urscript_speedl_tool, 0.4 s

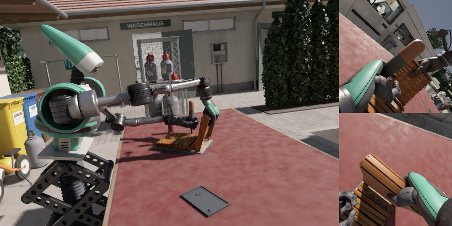R 159 339 1161, -42 87 25, 84 48 -27, 0, tips 29 38 124, 20 48 123, 5 47 125, -11 44 120, -27 84 110. L 103 362 1253, 26 7 -96, -97 0 -26, 1, tips 18 -35 106, 19 -60 108, 6 -42 76, -10 -40 66, -22 -39 61. Base. Camera 481, -2 22 97, 100 9 0

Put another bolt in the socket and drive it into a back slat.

speedl(in_tool([0.000, 0.000, 0.000, 0.00, 0.00, 0.00]), a=5) # right
rq_move(255) # right
set_thumb([0.000, 0.000, 0.000]) # right
set_index([0.000, 0.000, 0.000]) # right
set_middle([0.000, 0.000, 0.000]) # right
set_ring([0.000, 0.000, 0.000]) # right
set_little([0.000, 0.000, 0.000]) # right
speedl(in_tool([0.000, 0.000, 0.000, 0.00, 0.00, 0.00]), a=5) # left
rq_move(252) # left
set_thumb([0.000, 0.000, 0.000]) # left
set_index([0.000, 0.000, 0.000]) # left
set_middle([0.000, 0.000, 0.000]) # left
set_ring([0.000, 0.000, 0.000]) # left
set_little([0.000, 0.000, 0.000]) # left
set_base([0.000, 0.000, 0.000])
